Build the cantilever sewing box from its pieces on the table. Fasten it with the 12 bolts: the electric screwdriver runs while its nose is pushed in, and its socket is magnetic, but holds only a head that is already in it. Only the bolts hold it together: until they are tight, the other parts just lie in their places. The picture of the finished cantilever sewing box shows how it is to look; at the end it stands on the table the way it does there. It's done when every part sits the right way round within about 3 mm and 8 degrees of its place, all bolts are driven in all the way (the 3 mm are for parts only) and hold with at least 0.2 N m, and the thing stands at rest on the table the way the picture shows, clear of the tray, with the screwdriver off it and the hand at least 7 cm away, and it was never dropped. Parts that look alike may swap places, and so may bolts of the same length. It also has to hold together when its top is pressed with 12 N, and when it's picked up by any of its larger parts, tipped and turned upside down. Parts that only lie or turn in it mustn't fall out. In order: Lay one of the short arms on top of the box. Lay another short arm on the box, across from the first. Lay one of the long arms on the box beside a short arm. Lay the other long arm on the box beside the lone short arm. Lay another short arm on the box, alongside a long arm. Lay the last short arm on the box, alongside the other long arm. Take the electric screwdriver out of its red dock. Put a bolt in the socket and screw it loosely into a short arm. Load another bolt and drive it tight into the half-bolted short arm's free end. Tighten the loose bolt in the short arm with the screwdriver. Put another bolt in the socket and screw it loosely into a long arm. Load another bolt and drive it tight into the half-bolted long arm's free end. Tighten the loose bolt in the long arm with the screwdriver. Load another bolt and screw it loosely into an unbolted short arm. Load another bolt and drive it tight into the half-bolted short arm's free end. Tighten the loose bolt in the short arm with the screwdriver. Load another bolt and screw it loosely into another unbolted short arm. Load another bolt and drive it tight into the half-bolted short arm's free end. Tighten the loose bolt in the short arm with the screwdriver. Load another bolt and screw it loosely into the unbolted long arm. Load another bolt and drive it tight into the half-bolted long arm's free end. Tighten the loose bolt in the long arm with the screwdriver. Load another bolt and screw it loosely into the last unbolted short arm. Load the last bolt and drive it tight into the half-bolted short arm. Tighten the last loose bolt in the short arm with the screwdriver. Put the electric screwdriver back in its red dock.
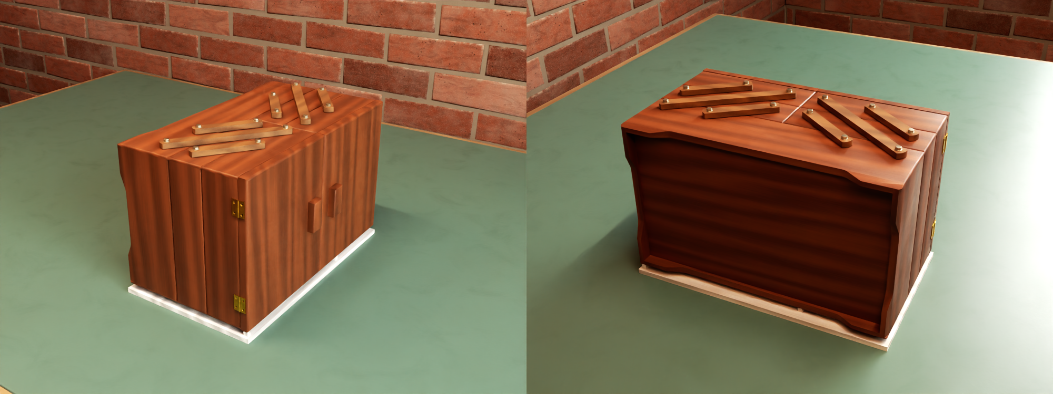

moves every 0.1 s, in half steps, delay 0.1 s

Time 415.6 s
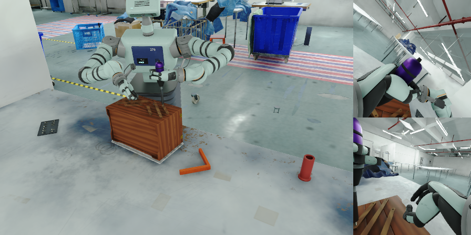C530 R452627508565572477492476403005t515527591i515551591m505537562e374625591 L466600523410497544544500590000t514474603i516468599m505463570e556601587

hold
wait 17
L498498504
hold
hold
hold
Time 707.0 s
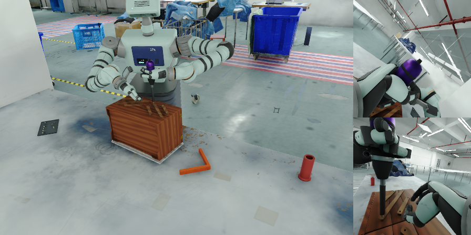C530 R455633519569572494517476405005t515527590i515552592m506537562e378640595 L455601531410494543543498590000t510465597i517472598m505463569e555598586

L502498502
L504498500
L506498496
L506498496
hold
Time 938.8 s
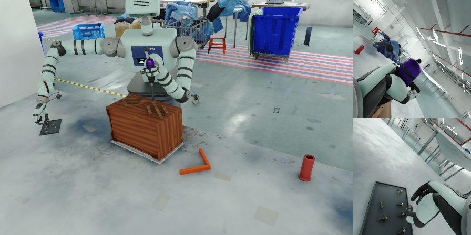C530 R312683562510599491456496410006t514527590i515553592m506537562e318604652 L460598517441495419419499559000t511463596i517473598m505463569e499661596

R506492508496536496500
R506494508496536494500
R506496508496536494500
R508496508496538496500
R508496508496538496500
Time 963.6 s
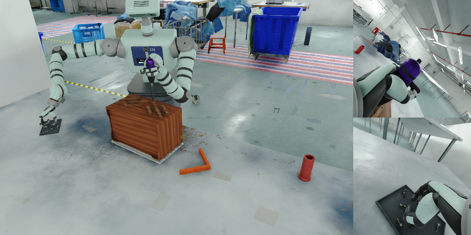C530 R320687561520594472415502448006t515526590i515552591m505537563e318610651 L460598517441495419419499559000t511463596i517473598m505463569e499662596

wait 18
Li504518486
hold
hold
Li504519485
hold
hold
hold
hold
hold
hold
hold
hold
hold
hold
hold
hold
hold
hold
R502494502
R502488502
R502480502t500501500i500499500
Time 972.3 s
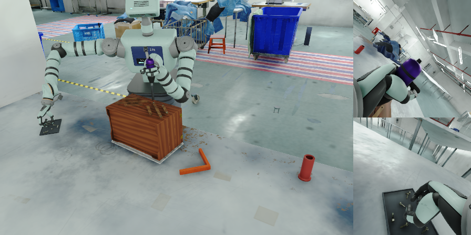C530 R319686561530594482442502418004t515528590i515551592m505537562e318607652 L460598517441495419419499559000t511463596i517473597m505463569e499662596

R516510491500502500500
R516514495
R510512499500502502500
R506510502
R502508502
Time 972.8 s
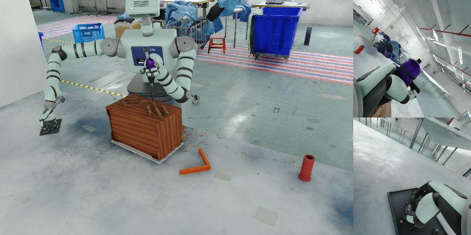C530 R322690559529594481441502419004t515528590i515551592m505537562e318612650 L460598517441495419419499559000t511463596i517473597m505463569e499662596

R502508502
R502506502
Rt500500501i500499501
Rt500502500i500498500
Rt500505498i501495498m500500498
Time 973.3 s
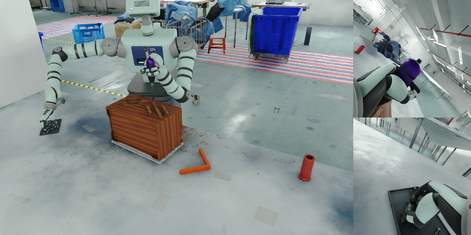C530 R322691559528594481441502419003t515528590i515551591m505537562e318612650 L461598517441495419419499559000t511463596i517473597m505463569e499662596

Rt500509496i501492496m500500497
Li504518486
Rt500506498m500500497
Rm500500497
Rt500505499i501496499 Li504519485
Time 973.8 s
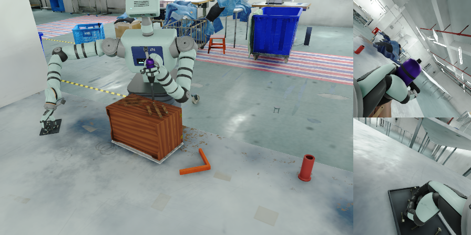C530 R322692559529594481441502419000t516534587i516545589m506537558e318613650 L460598517441495419419499559000t511463596i517473598m505463569e499662596

Ri501495499m500500497
hold
Rt500506498m500500498
Ri500494498m500500498
hold
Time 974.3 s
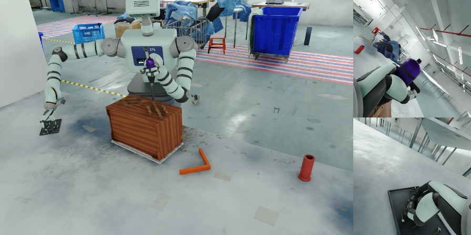C530 R322692559529594481441502419000t516534588i516545590m506537555e318613650 L460598517441495419419499559000t511463596i517473598m505463569e499662596

Ri501494497m500501498
hold
hold
Rt501509496i502492496
R502498504i502492495
R502492504t501510495i502491495
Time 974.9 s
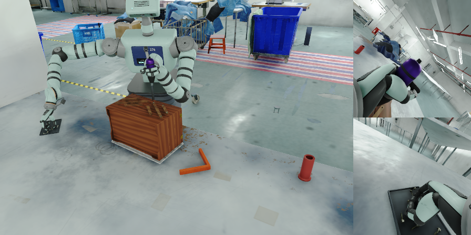C530 R322692559529594481441502419000t515534589i516545590m506538553e318612650 L460598517441495419419499559000t511463596i517473598m505463569e499662596

R502488502
R502484502
R502484504
R502486504
hold
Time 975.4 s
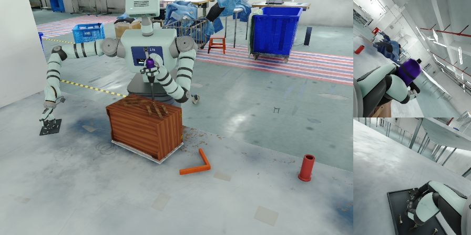C530 R322689559529594481441502419000t515534589i516545590m506538553e318610651 L460598517441495419419499559000t511463596i517473598m505463569e499662596

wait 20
Li504518486
hold
hold
Li504519485
hold
hold
hold
hold
hold
hold
hold
hold
hold
hold
hold
hold
hold
hold
hold
hold
hold
hold
hold
R504496502
R506494502500500498500
R510490499498500496500
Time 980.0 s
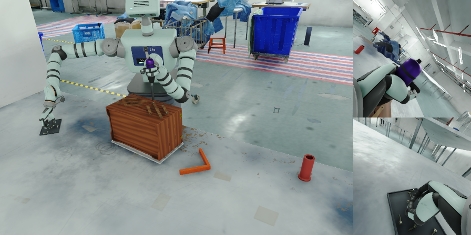C530 R322689559529594481441502419000t515534589i516545590m506538553e318610651 L460598517441495419419499559000t511463596i517473597m505463569e499662596

R518484497498498496500
R524480495500498494500
R524480495500498492500
R526480493497498490500
R526478495497498490500
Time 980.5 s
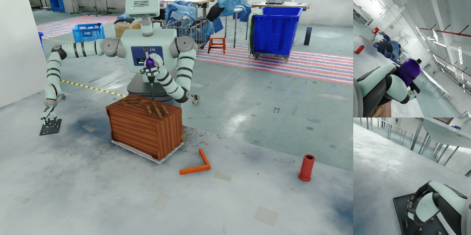C530 R327685557535592481442505418000t515534589i516545590m506538553e318609650 L460598517441495419419499559000t511463596i517473597m505463569e499662596

R526478495500498492500
R526478495500498492500
R526478495498498492500
R526478495498500492500
R526480493499500490500
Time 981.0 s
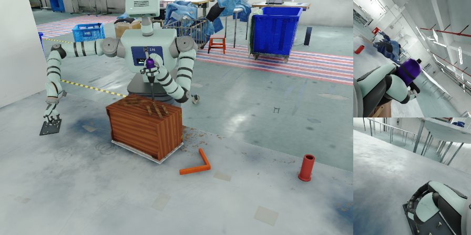C530 R334680555542588480444508417000t515534589i516545590m506538553e318607649 L460598517441495419419499559000t511463596i517473597m505463569e499662596

R526480493499498490500
R526480493498498492500
R526478495498498492500
R526476495500498492500
R526478495499498490500 Li504518486
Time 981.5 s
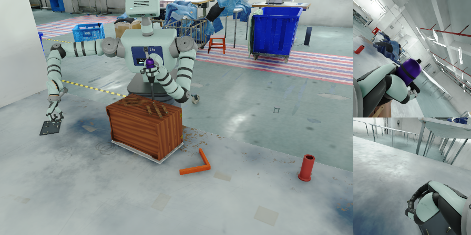C530 R341675552550584480446512417000t515534589i516545590m506538553e319606648 L460598517441495419419499559000t511463596i517473597m505463569e499662596

R526480495497498490500
R526478495498498492500
R526478495500498492500e503494488 Li504519485
R526478495500498492500
R528478494498498492500
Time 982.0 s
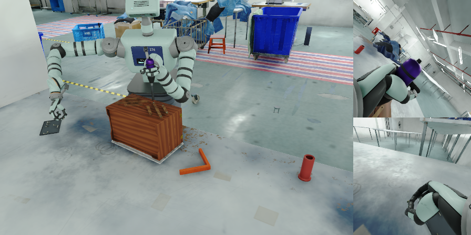C530 R348670550557580480449516416000t515534589i516545590m506538553e319605647 L460598517441495419419499559000t511463596i517473598m505463569e500661597

R528482494499498490500
R526478493499498490500
R526478493498498492500
R526478495498498492500
R526476495500498492500
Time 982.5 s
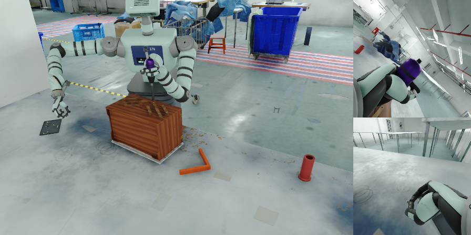C530 R355665548564574480452519414000t515534589i516545590m506538553e319605645 L460598517441495419419499559000t511463596i517473598m505463569e500661597

R526476495500498492500
R526478495498500492500
R526480495498500492500
R526480495497498490500
R526478495499498490500
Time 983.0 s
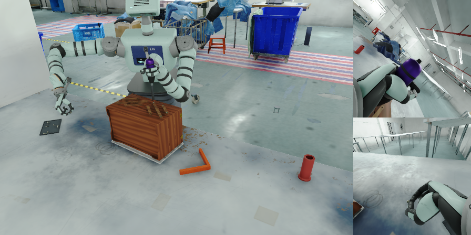C530 R362660545570569480454522414000t515534589i516545590m506538553e320605643 L460598517441495419419499559000t511463596i517473598m505463569e500661597

R526478495500498492500
R526478495498498492500t502510494
R528478492498498492500
R528478492500498492500
R526478495499498490500
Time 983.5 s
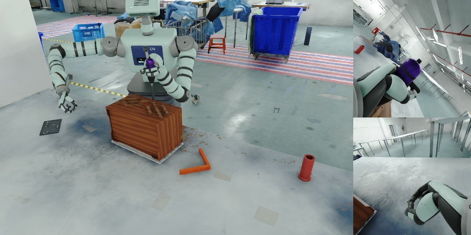C530 R369654543576562481458525413000t515534589i516545590m506538553e321606640 L460598517441495419419499559000t511463596i517473598m505463569e500661597

R526480495497498490500
R528480494498498492500
R528480492498498492500
R528480492500498492500
R528478492499500490500
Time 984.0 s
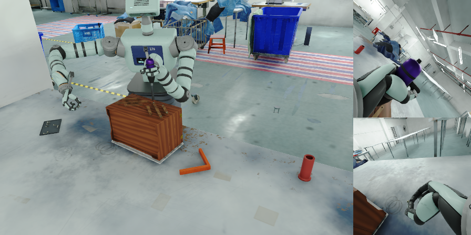C530 R376650541581555482462527412000t515534589i516545590m506538553e322607637 L460598517441495419419499559000t511463596i517473597m505463569e500661597

R528478492497500490500
R528480494498498492500
R528480494500498492500
R530478492499498490500 L502494502
R530478492497498490500 L496490496504502502500
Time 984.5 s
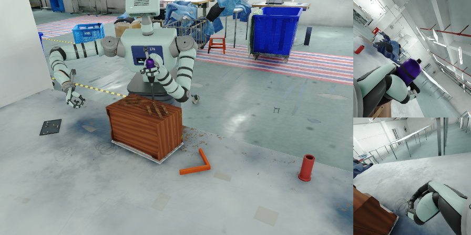C530 R383644538586548483465530411000t515534589i516545590m506538553e323609634 L460598517441495419419499559000t511463596i517473597m505463569e499661596

R528478494498498492500 L487484489508504506500
R528478492498498492500 L473476479515506511500
R528478492499498490500 L462470470521510513500
R528476492499498490500 L458468464523510515500e446448465
R530476492497498490500 L454466464523510517500e460442460
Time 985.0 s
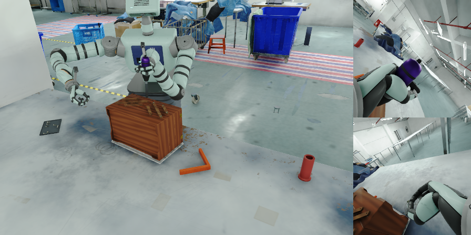C530 R390639535590540484470532410000t515534589i516545590m506538553e325610630 L453593510437499423424484563000t511463596i517473597m505463569e488651591

R530476492497498490500 L452468467523510517500e472436463
R528474494497500490500 L454466470523512517500e480430467
R530476496497498490500 L452470471525512517500e482430469
R532478496499498490500 L450472469525510517500
R532478494499498490500 L444476469523510515500e477428479
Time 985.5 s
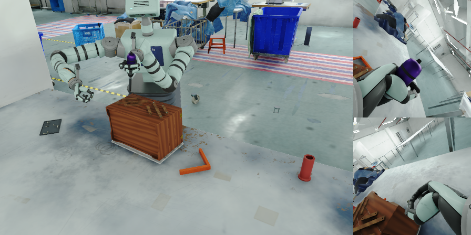C530 R398633533594531485475533409000t516534589i516545590m506538553e327612626 L439587500429504430435458563000t511463596i517473597m505463569e481633582

R532478492497498490500 L440482473523512515500i504518486e489428481
R532476492497498490500 L441490477525512517500
R532474494497498490500 L443496481523510517500
R530476494499498490500 L451506489519510513500i504519485
R530476492499498490500 L464514496517508511500
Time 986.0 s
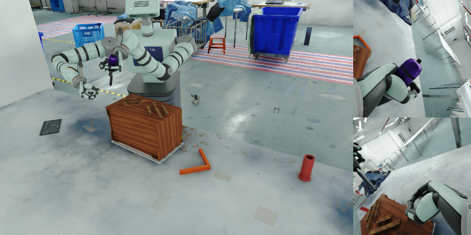C530 R406627530597522486480534408000t516534589i516545590m506538553e330613621 L421585492422507438449437558000t511463596i517473598m505463569e475617580

R532476492497500490500 L480520503510504507500e504492498
R530478494498500492500 L491520511506502504500
R524484497500498494500 L499514510
R514488499500498496500 L500506508
R506492502 L500500506
